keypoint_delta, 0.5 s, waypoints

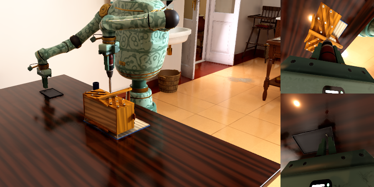R -616 717 1993, 0 100 1, -67 0 74, 9. L -147 450 1543, 0 100 0, 51 0 86, 35. Base. Camera 757, 0 36 93, 100 -1 0

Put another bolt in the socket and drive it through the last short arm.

R500518502506499500494499500 L501501500494499492504499509
